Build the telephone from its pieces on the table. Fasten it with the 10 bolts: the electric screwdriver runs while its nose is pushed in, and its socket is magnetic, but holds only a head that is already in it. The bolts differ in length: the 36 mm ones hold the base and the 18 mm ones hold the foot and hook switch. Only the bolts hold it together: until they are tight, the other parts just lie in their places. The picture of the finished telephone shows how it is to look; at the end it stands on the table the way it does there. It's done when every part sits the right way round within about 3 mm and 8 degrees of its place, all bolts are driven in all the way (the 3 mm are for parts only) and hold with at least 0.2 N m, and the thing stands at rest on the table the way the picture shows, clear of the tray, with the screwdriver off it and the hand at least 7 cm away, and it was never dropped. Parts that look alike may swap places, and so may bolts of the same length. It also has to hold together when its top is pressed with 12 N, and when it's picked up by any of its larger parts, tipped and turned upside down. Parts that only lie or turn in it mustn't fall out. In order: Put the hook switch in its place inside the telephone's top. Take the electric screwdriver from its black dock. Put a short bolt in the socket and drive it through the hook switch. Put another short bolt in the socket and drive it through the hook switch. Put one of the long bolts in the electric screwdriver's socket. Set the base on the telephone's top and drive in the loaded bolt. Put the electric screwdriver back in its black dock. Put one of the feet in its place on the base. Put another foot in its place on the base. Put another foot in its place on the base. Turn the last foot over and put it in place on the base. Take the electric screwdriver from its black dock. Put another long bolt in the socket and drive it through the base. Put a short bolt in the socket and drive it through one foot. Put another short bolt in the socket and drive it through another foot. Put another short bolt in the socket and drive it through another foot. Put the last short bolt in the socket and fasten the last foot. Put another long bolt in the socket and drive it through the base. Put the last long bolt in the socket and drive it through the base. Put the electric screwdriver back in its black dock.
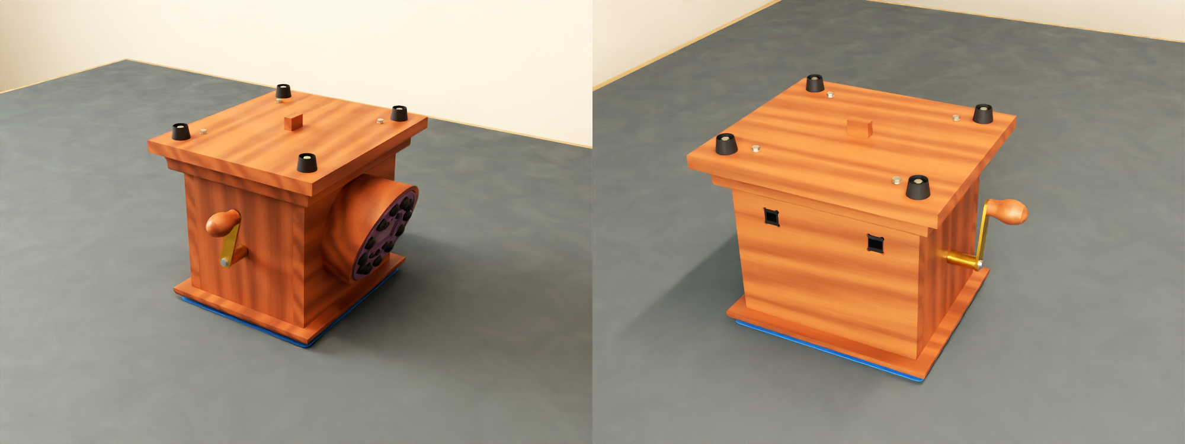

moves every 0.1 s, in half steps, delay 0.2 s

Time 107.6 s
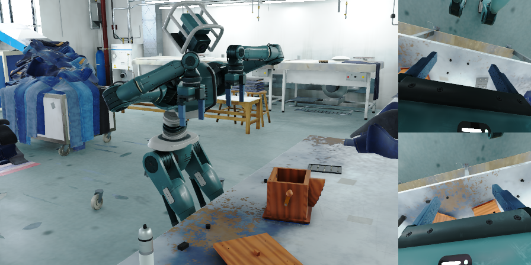C514 R493580613502600498554501584110e425558620 L538578698500600499553501585110e587530753

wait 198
B500499500
B501496500
B501493501
B502489501
B502486501
B503483501
B503480502
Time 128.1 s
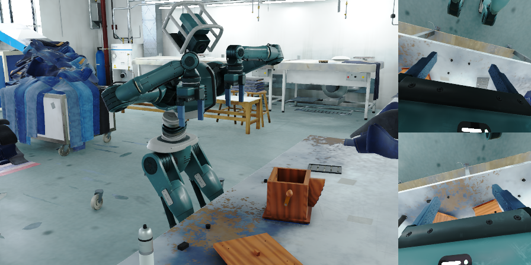C514 R493580611502600498553501584110e424558617 L537578695500600499553501585110e586530751

B503477503
B504475503
B504472502
B505470502
B505468503
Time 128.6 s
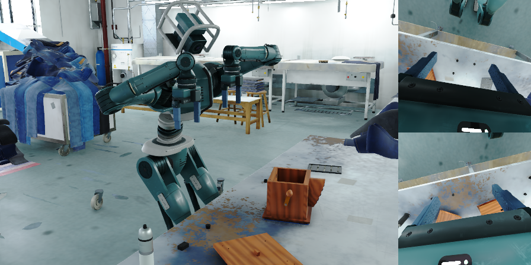C514 R489580601502600498553501585110e421558607 L533578686500600499553501585110e581530741

B505466504
B505464504
B506462503
B506461503
B506460504
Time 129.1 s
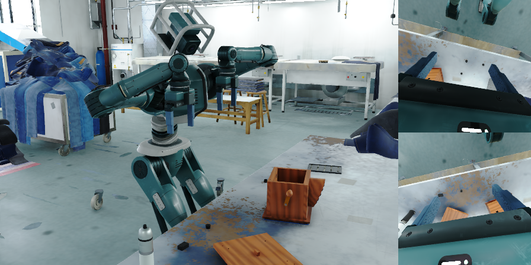C514 R484580585502600498552501586110e415558590 L527578670500600499552501586110e575530727

B506460504
B507460504
B507460504
B506459504
B506460503
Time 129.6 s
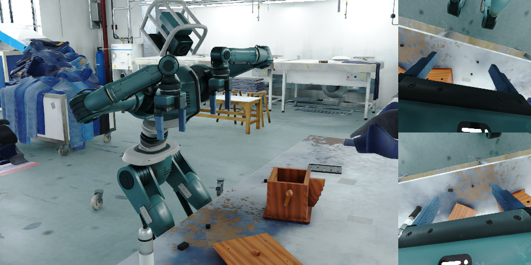C514 R478580565502600498551501586110e409558570 L520578652500600499551501586110e567530708

B506460503
B506461504
B506463504
B506464503
B505466503
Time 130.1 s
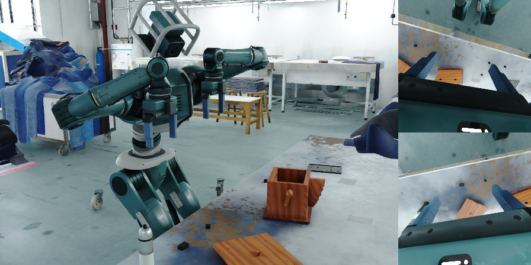C514 R472580546502600498550501587110e403558549 L513578632500600499549501587110e559530690

B505468503
B505470503
B504473503
B503475502
B503478502
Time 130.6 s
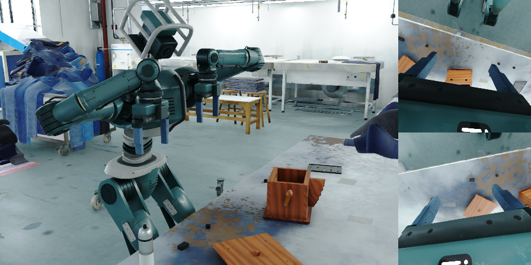C514 R467580529502600498549501587110e398558532 L507578616500600499548501588110e552530674

B503480502
B503484502
B502487501
B502490501
B501493501
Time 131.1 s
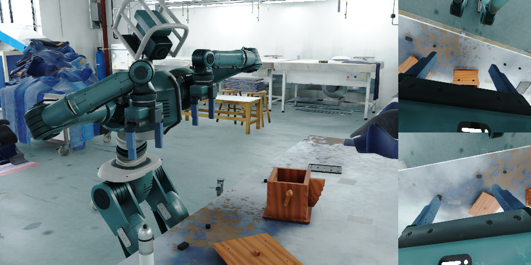C514 R464580519502600498548501588110e395558521 L503578606500600499548501588110e548530665

hold
hold
hold
hold
hold
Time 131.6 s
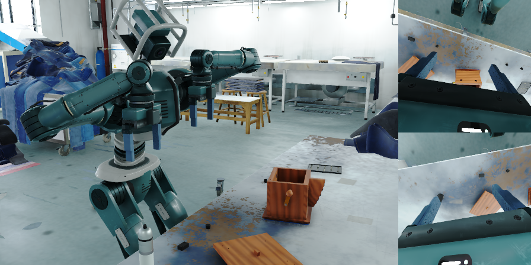C514 R463580516502600498548501588110e395558518 L502578604500600499547501588110e547530662

hold
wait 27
R503504500500506500500
R507508502500512500500
R511514503501520499500
R516520502501530499500
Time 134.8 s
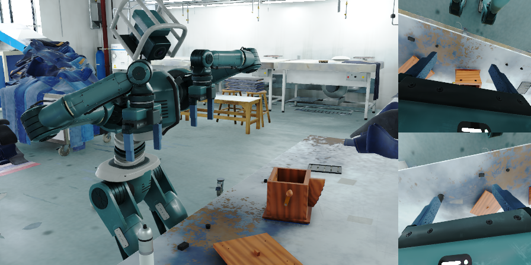C514 R464580516502600498550501587110e395558518 L502578604500600499547501588110e547530662

R520526503503538500500
R524530508503542500500e514510495
R527534508503548500500
R529536511503554500500e516506493
R531538512501558501500
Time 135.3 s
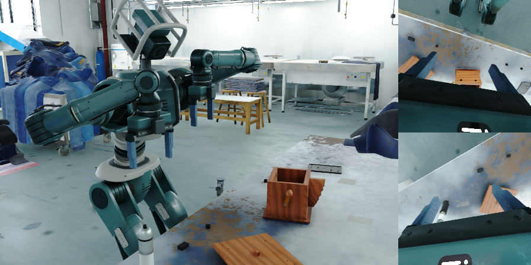C514 R469586517502600499574499567110e397561517 L502578604500600499547501588110e547530662

R532540514500562500500e520506492
R532542514500562500500e519504493
R534538515500562500500e520502492 Le499508501
R531538518501562501500
R529536516501560501500e523504492
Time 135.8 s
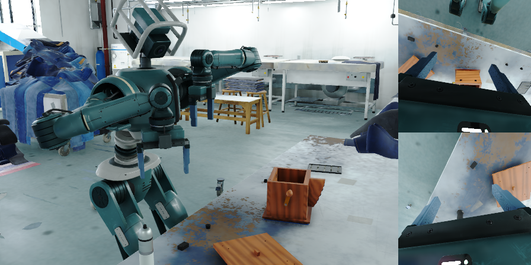C514 R477597520501600499598499519110e402563515 L502578604500600499547501588110e547529662

R525536518500556503500
R524532516499552501500e520498495
R521530516499548501500
R517526512497542500500e516494496
R514524512497536500500
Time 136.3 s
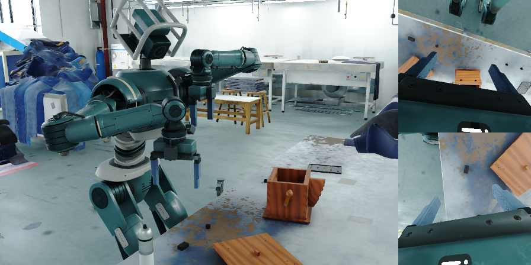C514 R483606524499600499595501468110e409564513 L502578604500600499547501588110e547529662

R511514509499528499500
R507512507500522500500e507496499
R503508503500512500500
R501502501500506500500
hold
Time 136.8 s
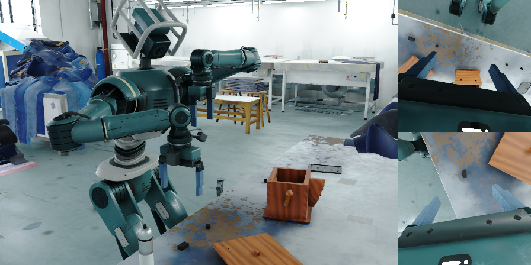C514 R486611526498600498583501444110e412564513 L502578604500600499547501588110e547529662

hold
hold
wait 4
R500504500500500500460
R501512499500500500460
R501524499500500500460
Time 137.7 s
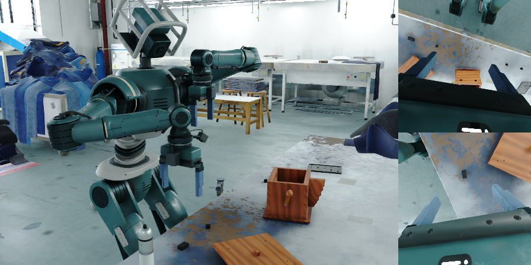C514 R486611526498600498582501443110e412563513 L502578604500600499547501588110e548529662

R500538500500498500460
R501558501499498501460
R503578497499500501460
R503590497500500500467
R499590499
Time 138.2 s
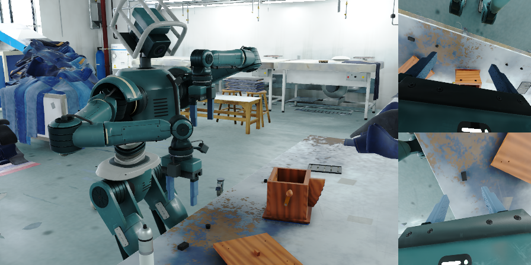C514 R486621526498600498582501443065e412565513 L502578604500600499547501588110e548529662

R497580500
R497562500499500499500
R499546499
R500528500
R500516500
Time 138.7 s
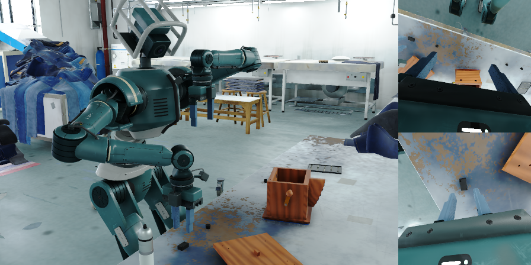C514 R486641526498600498582501443037e414571513 L502578604500600499547501588110e548529662

R501506501
hold
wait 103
R500500500500498500513
R500502500500490500500
R500502500500478500500
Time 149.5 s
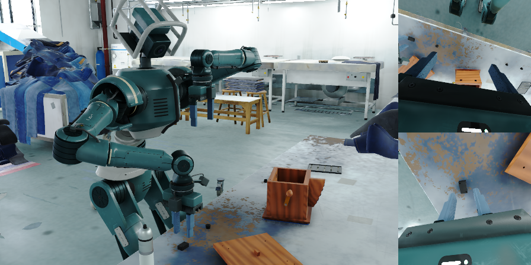C514 R486644526498600498582500443037e414572513 L502578604500600499547501588110e548529662

R499502501500456500500
R499500501500434500500
R499500501500424500500
R499498501500424500500
R499500501500426500500
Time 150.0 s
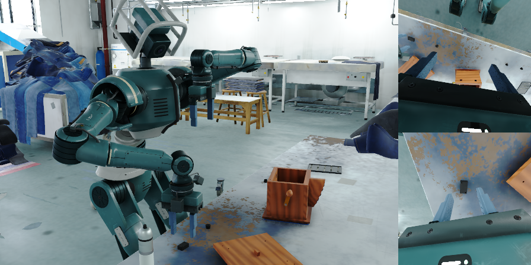C514 R486645526499600497596500470050e414572513 L502578604500600499547501588110e548529662

R499500501500428500500
R500500503500424500500e503492497
R501500501500422500500
R500502500500424500500
R499506501500434500500
